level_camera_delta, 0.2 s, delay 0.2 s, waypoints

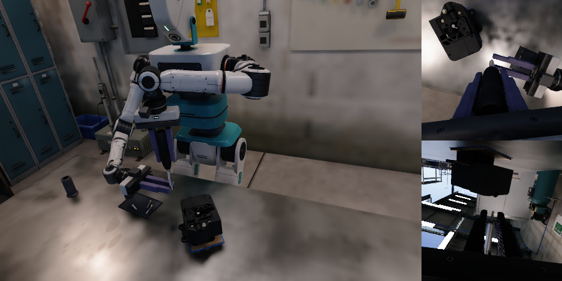R -199 579 732, 91 0 -41, 41 0 91, 18. L -188 452 729, 0 100 0, -100 0 -2, 33. Base. Camera 703, -4 48 87, 100 9 0

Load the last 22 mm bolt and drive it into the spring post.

R481499510500500500500 L515494487499500500468 B500500500
